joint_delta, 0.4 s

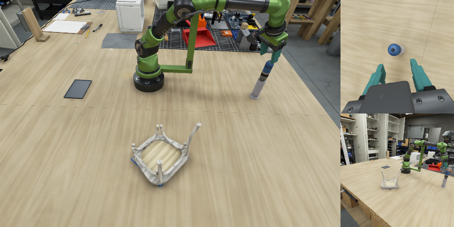R joints -42 39 53 67 -41 82 -49, 111 534 255, -21 31 -93, 92 39 -7, 56. Camera 835 110 656, -68 1 -73, -2 100 3

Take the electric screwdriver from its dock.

R398558474406442520458500
